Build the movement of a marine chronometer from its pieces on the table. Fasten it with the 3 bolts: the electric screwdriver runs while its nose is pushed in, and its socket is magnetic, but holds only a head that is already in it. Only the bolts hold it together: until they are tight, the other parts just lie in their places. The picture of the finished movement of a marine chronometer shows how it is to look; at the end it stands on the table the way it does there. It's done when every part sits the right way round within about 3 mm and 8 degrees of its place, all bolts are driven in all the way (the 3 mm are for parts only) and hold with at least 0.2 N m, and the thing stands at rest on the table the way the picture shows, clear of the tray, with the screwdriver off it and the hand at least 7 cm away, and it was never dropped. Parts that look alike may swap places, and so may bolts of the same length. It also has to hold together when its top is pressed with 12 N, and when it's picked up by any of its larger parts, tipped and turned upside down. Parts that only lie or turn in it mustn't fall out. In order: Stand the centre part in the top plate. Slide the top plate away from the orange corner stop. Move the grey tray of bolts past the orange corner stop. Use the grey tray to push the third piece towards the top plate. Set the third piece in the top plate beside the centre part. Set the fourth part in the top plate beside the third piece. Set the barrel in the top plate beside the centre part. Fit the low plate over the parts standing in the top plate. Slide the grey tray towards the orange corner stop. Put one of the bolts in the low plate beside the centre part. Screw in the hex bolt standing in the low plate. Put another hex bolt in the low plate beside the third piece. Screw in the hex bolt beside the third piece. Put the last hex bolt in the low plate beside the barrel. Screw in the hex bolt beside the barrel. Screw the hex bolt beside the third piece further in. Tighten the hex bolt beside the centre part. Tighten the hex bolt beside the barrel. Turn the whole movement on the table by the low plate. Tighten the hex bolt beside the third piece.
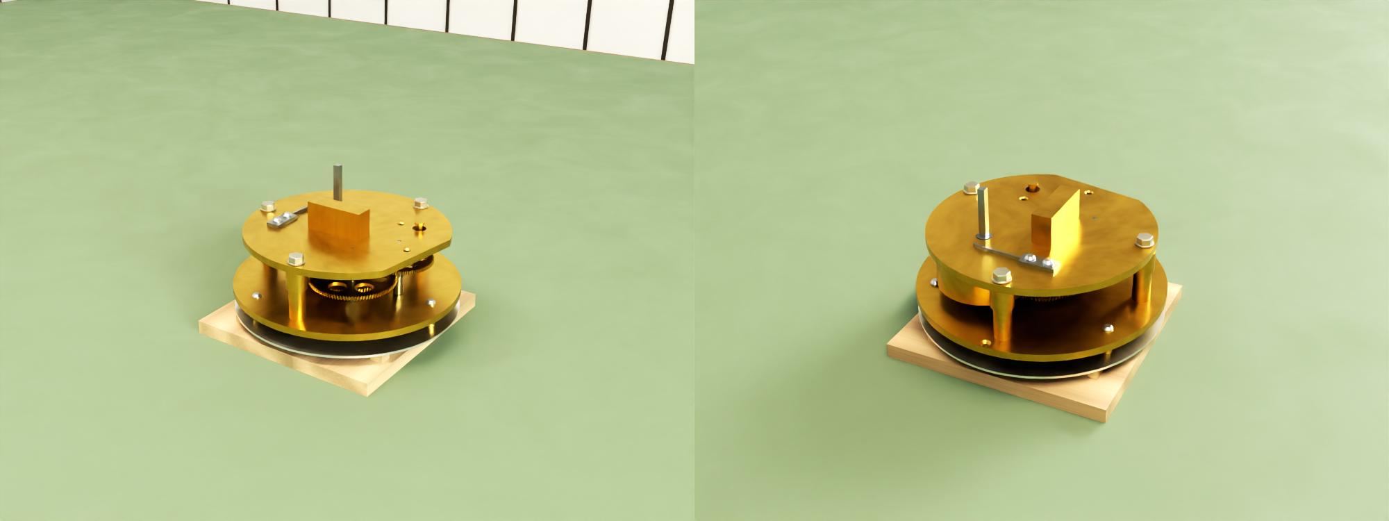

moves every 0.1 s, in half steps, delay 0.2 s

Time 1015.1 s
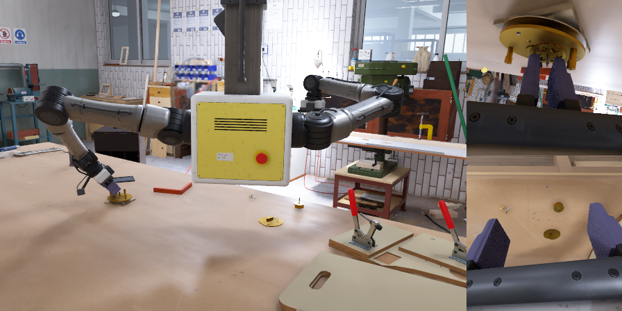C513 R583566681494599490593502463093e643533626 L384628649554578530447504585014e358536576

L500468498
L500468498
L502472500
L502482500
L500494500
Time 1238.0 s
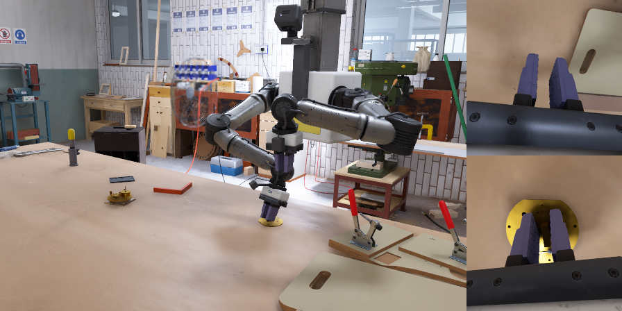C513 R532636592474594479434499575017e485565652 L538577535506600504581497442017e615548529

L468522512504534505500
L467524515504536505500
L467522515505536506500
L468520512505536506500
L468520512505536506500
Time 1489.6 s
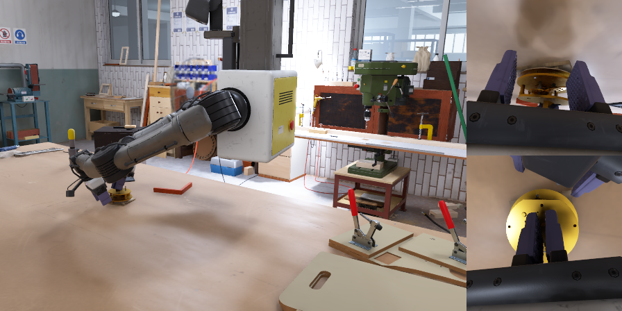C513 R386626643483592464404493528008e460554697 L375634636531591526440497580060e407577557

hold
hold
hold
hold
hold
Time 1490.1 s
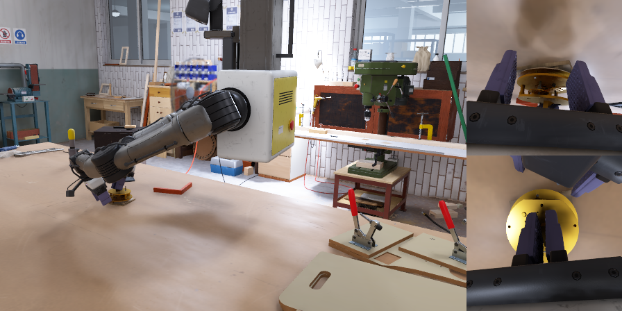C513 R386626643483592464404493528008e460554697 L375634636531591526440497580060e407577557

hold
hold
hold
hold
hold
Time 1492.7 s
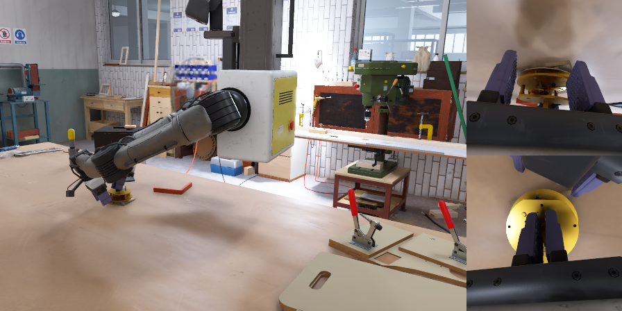C513 R386626643483592464404493528008e460554697 L375634636531591526440497580060e407577557

hold
hold
hold
hold
hold
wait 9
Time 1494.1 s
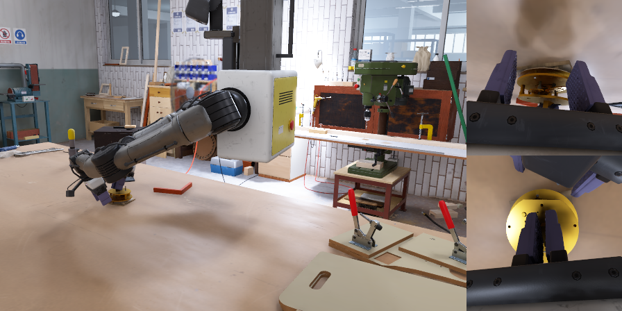C513 R386626643483592464404493528008e460554697 L375634636531591526440497580060e407577557

hold
hold
hold
hold
hold
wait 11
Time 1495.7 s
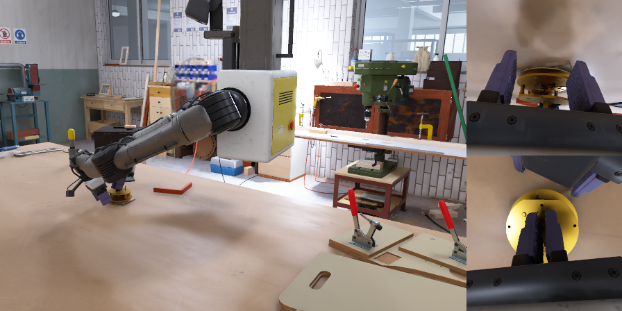C513 R386626643483592464404493528008e460554697 L375634636531591526440497580060e407577557

hold
hold
hold
hold
hold
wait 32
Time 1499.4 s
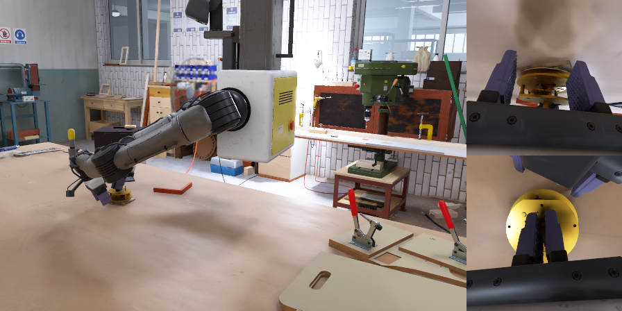C513 R386626643483592464404493528008e460554697 L375634636531591526440497580060e407577557

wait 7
L500500500500500502500
L504500504
L505502509498500502500
L507502511498500502500
L507502511
L507504511498498502500
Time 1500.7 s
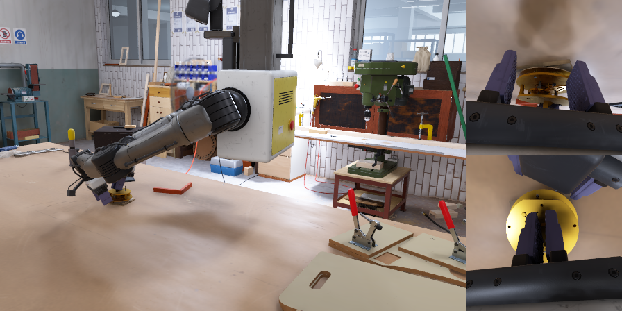C513 R386626643483592464404493528008e460554697 L375634637530592526440497580060e407577558

L507504511498498504500
L507502509500500502500
L505502507502500498500
L504502504505500494500
L504500502507500491500
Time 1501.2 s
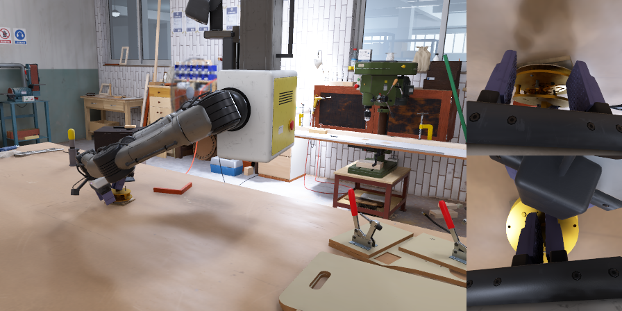C513 R386626643483592464404493528008e460554697 L377635639528593525440497580060e408578559

L504498500509500489500
L504498500509500489500
R500502498 L504498500509500489500
R500502498500500498500 L504498500507502491500
L506498501505502494500
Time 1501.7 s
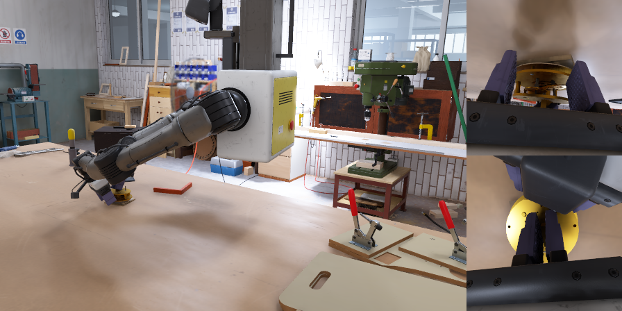C513 R386625643483592464404493528008e460554697 L378635640535589531439497579060e408579559

R498504500500500498500 L506498501502502496500
L506498501
R500504500 L506498501
L508498501
L508498501502502498500
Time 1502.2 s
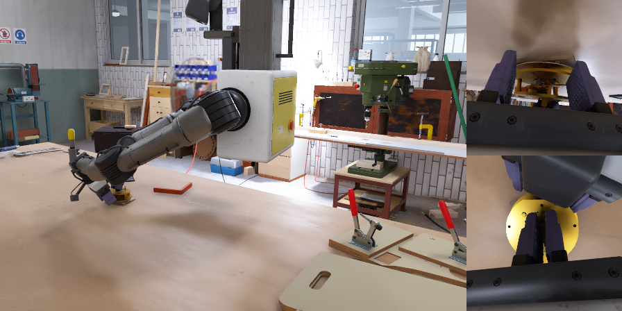C513 R385625643484592464404494528008e459554697 L378635640539586533439497579060e409580560

R500504500502500498500
L508500501502502498500
L510498501
R502506500500500498500
hold
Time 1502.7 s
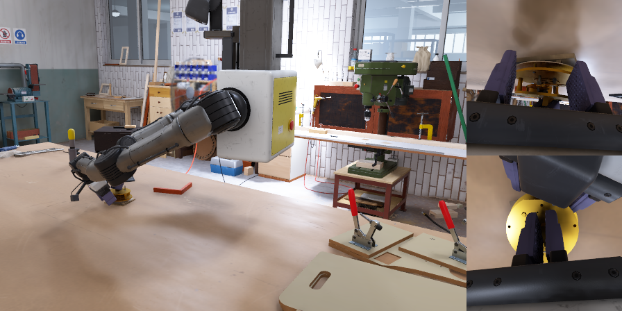C513 R385625643485592465404495528008e459554697 L378634639539586534438497579060e409580559

L510500503502504498500
hold
hold
hold
hold
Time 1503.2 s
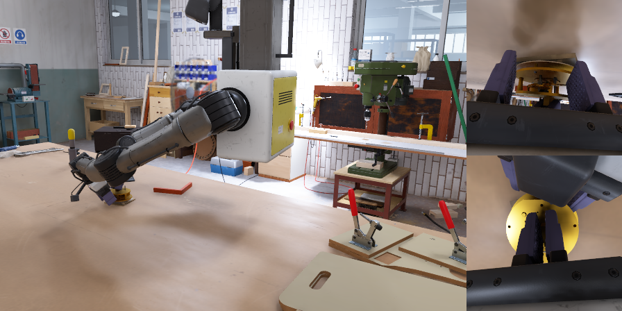C513 R385625643486592465404496528008e459554696 L379634639539585535438497578060e409580558

hold
hold
hold
hold
hold
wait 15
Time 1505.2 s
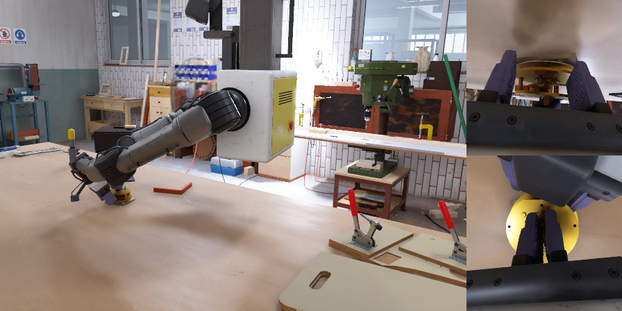C513 R385625643486592465404496528008e459554696 L379634639539585535438497578060e409580558

hold
hold
hold
hold
hold
L510500503
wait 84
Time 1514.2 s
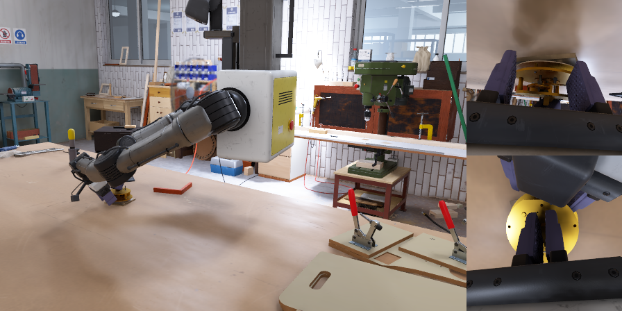C513 R386625643486593465404496528008e459554696 L379634639539585535438497578060e409580558

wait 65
R500504498
R500504498500500504500 L504500500498504502500
L500500500495504506500
R500502500497500506500 L496500498493504507500
L492498495493504507500
L489496493493502509500
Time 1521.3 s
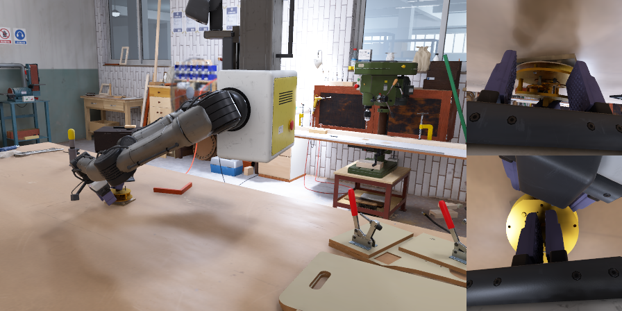C513 R386625643484592465404494528008e459554697 L378634639537587532439497579060e409580559

L487496491493502509500
L487498491493500509500
L491498493495500508500
hold
hold
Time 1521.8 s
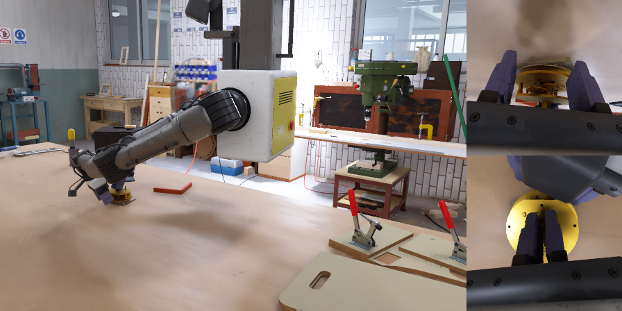C513 R386625643483592464404493528008e460554697 L376634638531591526440497580060e407578559

L498500500
hold
hold
hold
hold
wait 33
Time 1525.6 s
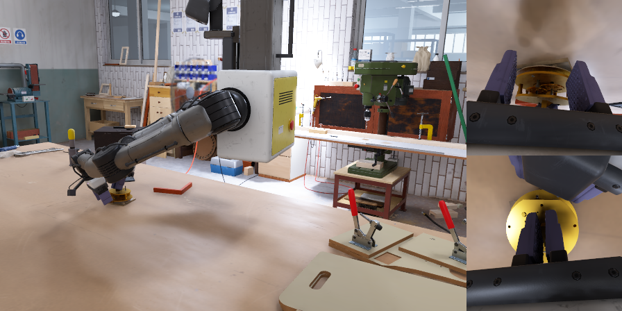C513 R386625643483592464404493528008e460554697 L375634637530592526440497580060e407577558

hold
hold
hold
hold
hold
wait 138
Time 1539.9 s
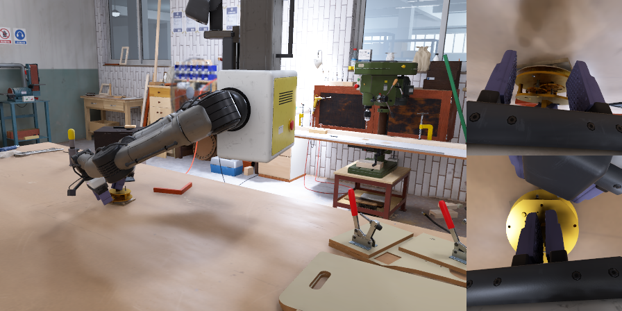C513 R386625643483592464404493528008e460554697 L375634637530592526440497580060e407577558

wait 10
L502502502500500498500
L505504507502498496500
L509504509505498494500
L509504509505498494500
L509504509505498494500
L507502507505500492500
L506502503507500493500
